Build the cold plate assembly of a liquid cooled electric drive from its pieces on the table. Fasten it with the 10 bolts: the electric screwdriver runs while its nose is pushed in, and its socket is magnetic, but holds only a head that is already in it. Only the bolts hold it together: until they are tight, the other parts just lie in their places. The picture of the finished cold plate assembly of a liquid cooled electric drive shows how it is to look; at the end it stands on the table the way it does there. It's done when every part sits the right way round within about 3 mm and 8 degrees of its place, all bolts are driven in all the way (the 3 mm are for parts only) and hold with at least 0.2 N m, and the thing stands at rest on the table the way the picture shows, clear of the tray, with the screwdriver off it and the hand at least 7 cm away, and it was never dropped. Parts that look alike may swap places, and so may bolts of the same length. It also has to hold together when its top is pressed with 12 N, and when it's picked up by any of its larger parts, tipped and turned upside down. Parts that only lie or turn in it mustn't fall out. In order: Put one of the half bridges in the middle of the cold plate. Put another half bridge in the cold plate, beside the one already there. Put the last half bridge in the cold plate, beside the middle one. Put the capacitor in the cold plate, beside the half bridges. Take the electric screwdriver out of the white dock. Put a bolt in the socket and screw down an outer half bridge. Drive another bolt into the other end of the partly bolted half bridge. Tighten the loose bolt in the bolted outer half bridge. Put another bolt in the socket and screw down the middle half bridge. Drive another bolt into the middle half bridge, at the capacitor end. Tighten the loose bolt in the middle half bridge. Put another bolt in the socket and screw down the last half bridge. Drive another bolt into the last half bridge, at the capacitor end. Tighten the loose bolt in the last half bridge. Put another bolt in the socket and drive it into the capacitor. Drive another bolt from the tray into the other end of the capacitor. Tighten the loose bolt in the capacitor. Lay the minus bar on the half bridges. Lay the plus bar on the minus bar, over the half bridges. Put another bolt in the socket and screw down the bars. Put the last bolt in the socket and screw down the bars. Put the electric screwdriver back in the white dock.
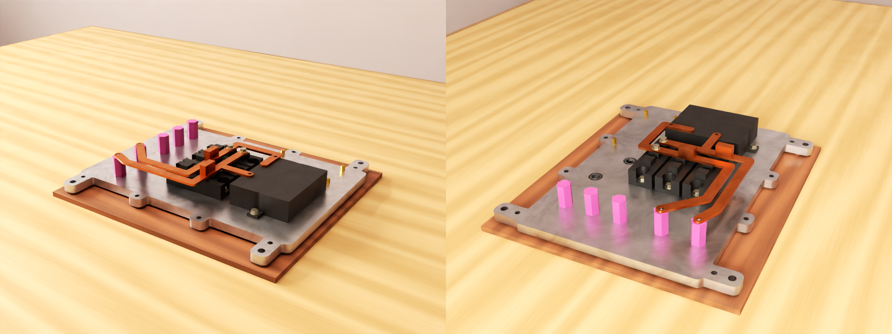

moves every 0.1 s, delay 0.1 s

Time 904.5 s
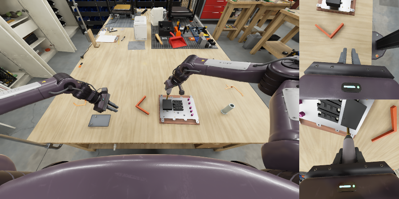C555 R536641373485593535408500462036e595548300 L450639327555583499500499400015e376554266 E500555

hold
hold
hold
hold
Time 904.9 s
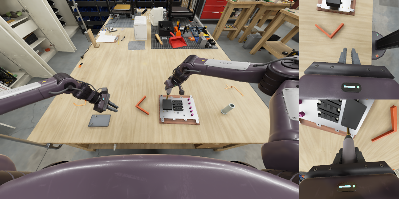C555 R536641373485593535408500462036e595548300 L450639327555583499500499400015e376554266 E500555

hold
hold
hold
hold
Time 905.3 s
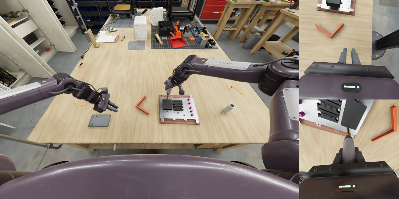C555 R536641373485593535408500462036e595548300 L450639327555583499500499400015e376554266 E500555

hold
hold
hold
hold
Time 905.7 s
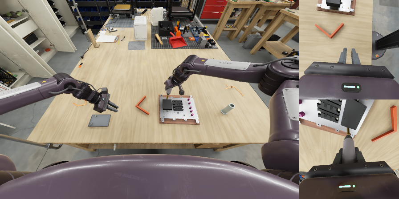C555 R536641373485593535408500462036e595548300 L450639327555583499500499400015e376554266 E500555

hold
hold
hold
hold
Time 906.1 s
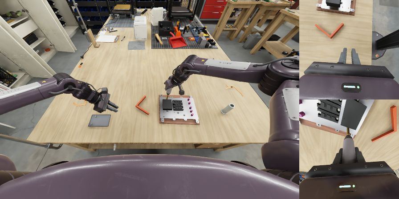C555 R536641373485593535408500462036e595548300 L450639327555583499500499400015e376554266 E500555

hold
hold
hold
hold
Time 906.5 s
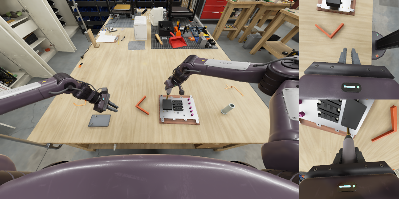C555 R536641373485593535408500462036e595548300 L450639327555583499500499400015e376554266 E500555

hold
hold
hold
hold
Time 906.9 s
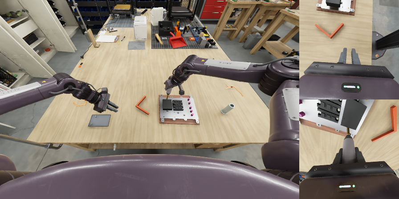C555 R536641373485593535408500462036e595548300 L450639327555583499500499400015e376554266 E500555

hold
hold
hold
hold
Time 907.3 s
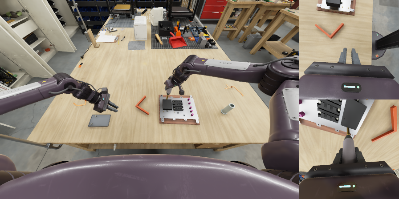C555 R536641373485593535408500462036e595548300 L450639327555583499500499400015e376554266 E500555

hold
hold
hold
hold
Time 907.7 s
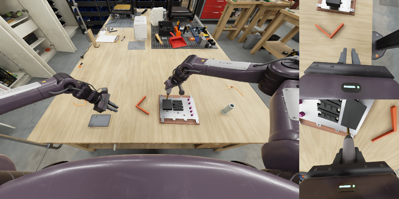C555 R536641373485593535408500462036e595548300 L450639327555583499500499400015e376554266 E500555

hold
hold
hold
hold
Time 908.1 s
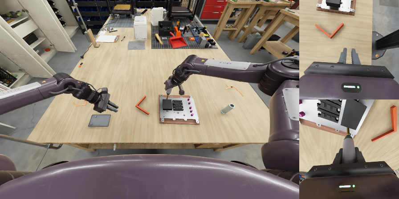C555 R536641373485593535408500462036e595548300 L450639327555583499500499400015e376554266 E500555

hold
hold
hold
hold
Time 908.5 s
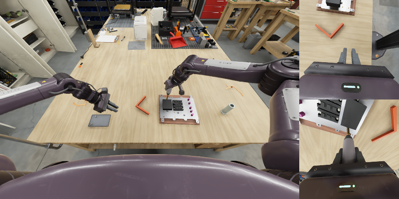C555 R536641373485593535408500462036e595548300 L450639327555583499500499400015e376554266 E500555

hold
hold
hold
hold
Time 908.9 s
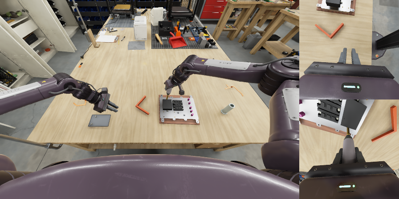C555 R536641373485593535408500462036e595548300 L450639327555583499500499400015e376554266 E500555

hold
hold
hold
R502502498
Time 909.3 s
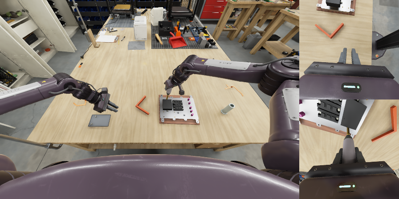C555 R536641373485593535408500462036e595548300 L450639327555583499500499400015e376554266 E500555

R502499498
R501494498
R501487498
R501477498
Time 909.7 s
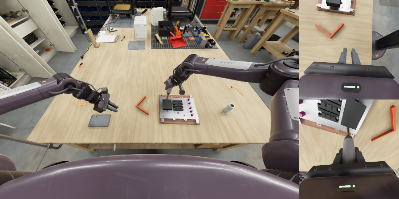C555 R536640373485593535408500462036e596547299 L450639327555583499500499400015e375553265 E500555

R501469495e501484498
R499468489500499500500
R498474480500497500500
R499485470500495500500
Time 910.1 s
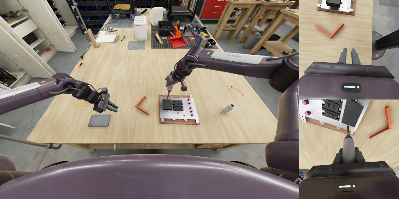C555 R536628370485593534408500461036e600541296 L450639327555583499500499400015e375553265 E500555

R499494462500494500500
R499499458500494500500e516498486
R498502462500495500500
R498504471500496500500
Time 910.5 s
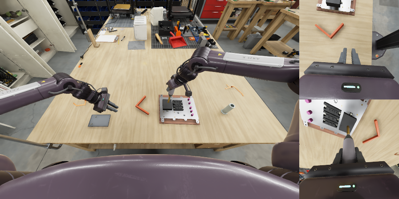C555 R535625353482593533412500453036e607539290 L450638327555583499500499400015e375553265 E500555

R499506483
R501508493499499500500
R501507497
R500503498
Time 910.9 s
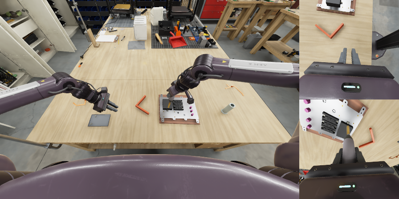C555 R535629347481593532413500450036e609541289 L450638327555583499500499400015e375553266 E500555

R500500498
hold
hold
hold
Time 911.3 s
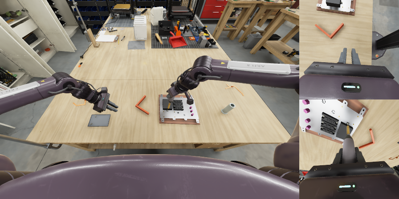C555 R534629347481593532413500450036e608541289 L450638327555583499500499400015e375553266 E500555

hold
hold
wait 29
R501500499
R501502499
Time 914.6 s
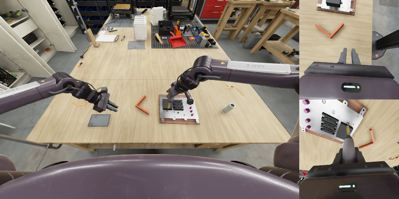C555 R535630347481593532413500450036e608542289 L450638327555583499500499400015e375553265 E500555

R500505499
R500509499
R501511498
R501511498e498504503
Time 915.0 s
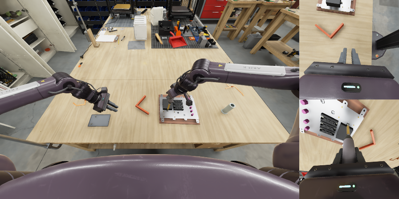C555 R535634347482593532413500450036e608544289 L450638327555583499500499400015e375553265 E500555

R501508499
R500504499
R500503498
R500500499
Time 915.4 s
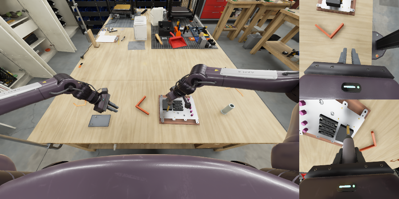C555 R534639347481593532413500450036e608546290 L450639327555583499500499400015e375554266 E500555

R501500499
R501500500
hold
R501499499
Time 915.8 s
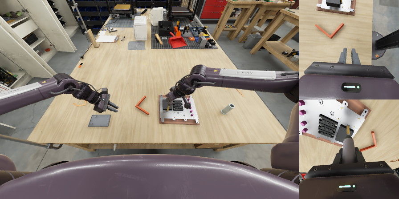C555 R534640347481593532413500450036e607547290 L450639327555583499500499400015e375554266 E500555

R500499499
R499499498
R500499497501500500500
R501498497
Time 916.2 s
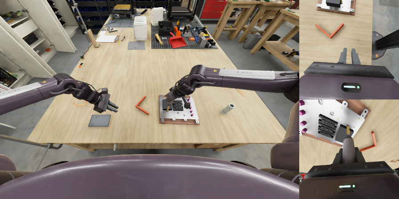C555 R534640347482593532413500450036e607547290 L450639327555583499500499400015e375554266 E500555

R503498498
R503499499
R501499500
R500499501
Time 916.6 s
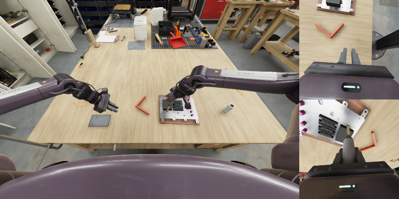C555 R535640347481593532413499450036e608547290 L450639327555583499500499400015e375554266 E500555

R499499500
R499498499
hold
R501497498
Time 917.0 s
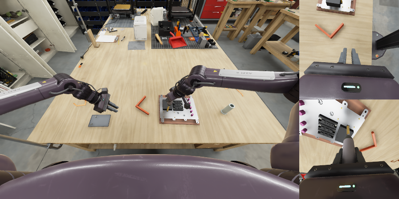C555 R534640347482593532413500450036e607547290 L450639327555583499500499400015e375554266 E500555

hold
hold
hold
hold
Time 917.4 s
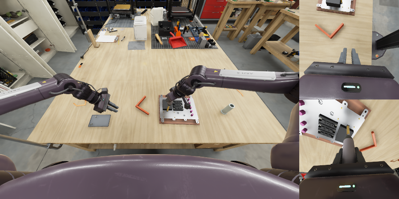C555 R534640347481593532413500450036e608547290 L450639327555583499500499400015e375554266 E500555

R501499499
hold
R500500499
R500500499
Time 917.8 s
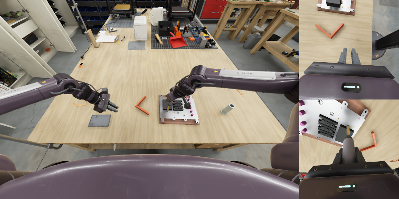C555 R534640347481593532413500450036e608547290 L450639327555583499500499400015e375554266 E500555

R501500499
R501501499
R501502499
R501503499
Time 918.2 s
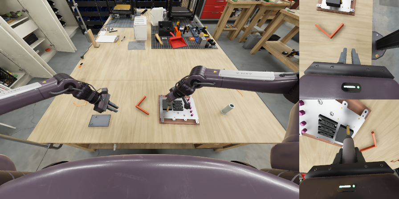C555 R534641348481593532413500450036e608547291 L450639327555583499500499400015e376554266 E500555

R501503499
R501503499
R501503499
R501503499
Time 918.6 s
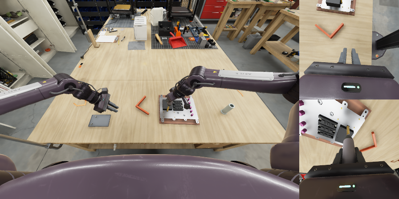C555 R534641348481593532413500450036e607548291 L450639327555583499500499400015e376554266 E500555

R501503499
hold
R501503499
hold
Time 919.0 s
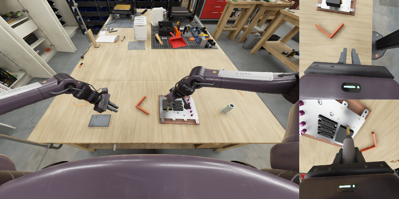C555 R534641348481593532413500450036e607548291 L450639327555583499500499400015e376554266 E500555

R501503499
R501504499
hold
hold
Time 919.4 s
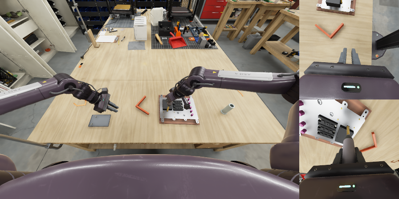C555 R534642348481593532413500450036e607548291 L450639327555583499500499400015e376554267 E500555

hold
hold
hold
R501503499
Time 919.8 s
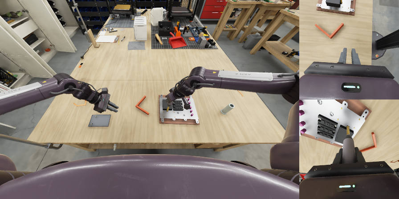C555 R534642348481593532413500450036e607548291 L450639327555583499500499400015e376554267 E500555

hold
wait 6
R500503499
hold
hold
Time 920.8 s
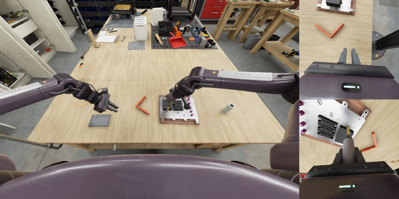C555 R534642348482593532413500450036e607548291 L450639327555583499500499400015e376554267 E500555

R501503499
hold
hold
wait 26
L503500500501499502500
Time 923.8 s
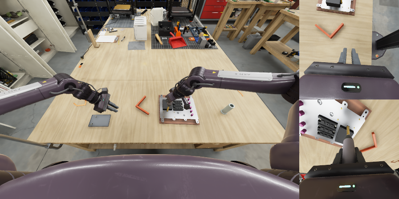C555 R534642348481593532413500450036e607548291 L450639327555583499500499400015e376554267 E500555

R500501499 L506500501503498504500
R500498499 L515501503509495512500
R501494499 L526503504515490522500
R501487499 L531502504518488527500
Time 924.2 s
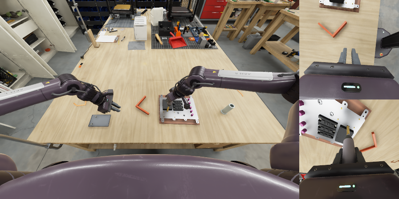C555 R535641347482593532413500450036e608548291 L457641328538591515507513401015e378553270 E500555

R501478499 L530499504518488526500
R501473499 L526497503516489522500
R505473499 L518498502512493515500
R513474498e509488490 L511498500507496509500
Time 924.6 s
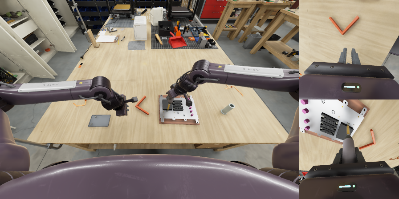C555 R535631347481593532413500450036e609544288 L467640330504592539513539409015e393553291 E500555

R527481498 L504499499503498504500e516503513
R537489498e521498475
R539495498
R533496499 L500498499
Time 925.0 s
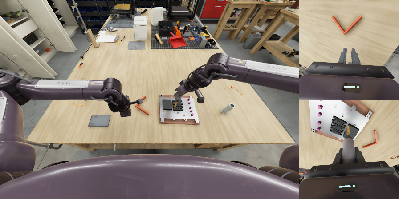C555 R550625347481593532413500450036e618542278 L468640330500591542514542410015e397554295 E500555

R522499498
R511499499
R503499499
R500498499
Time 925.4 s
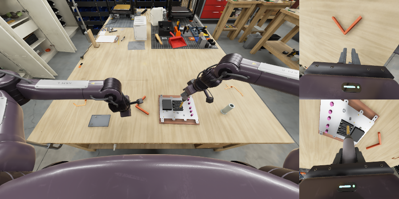C555 R556626347481593532413500450036e620543273 L468640330500591542513541410015e397554295 E500555

hold
hold
hold
B500502498
B499511492
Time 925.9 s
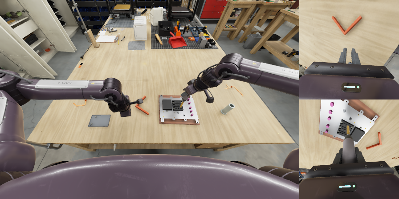C555 R556626347481593532413500450036e620543273 L468640330500591542513541410015e397554295 E500555

B497524482
B496537472
B495547465
B494554460
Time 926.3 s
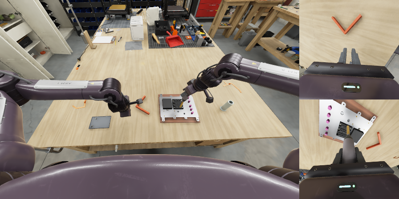C555 R555626347481593532413500450036e616543271 L467640330500591542513541410015e393554295 E500555

B495556458
B495555458
B495550462
B496541468
